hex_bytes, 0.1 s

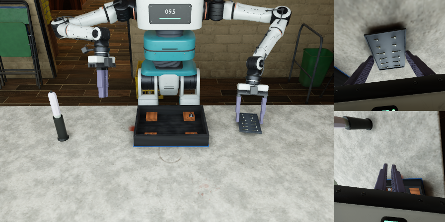R -279 632 1076, 0 91 -42, 46 38 81, 12. L 379 757 1058, -5 91 -41, 99 0 -12, 96. Base. Camera 781, 0 56 83, 100 0 0

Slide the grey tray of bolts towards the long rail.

800800800800800800E7A7FF7D87FE800800800547800800800
